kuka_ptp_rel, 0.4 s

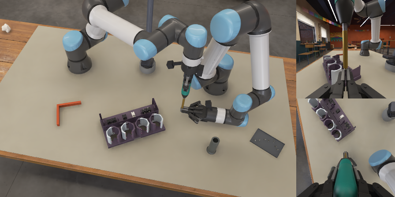R joints 55 33 49 82 90 -30, 360 246 1097, -1 0 -100, -100 8 1, 36. L joints -41 13 139 61 41 -1, 358 263 893, 0 -100 1, -100 0 -1, 3. Camera 1122 219 2011, -58 -11 -81, -19 98 0

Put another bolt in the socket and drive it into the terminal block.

R: PTP_REL {A1 0.03, A2 -0.02, A3 0.70, A4 0.68, A5 0.00, A6 0.03}
R: GRIP(26.3)
L: GRIP(3.7)
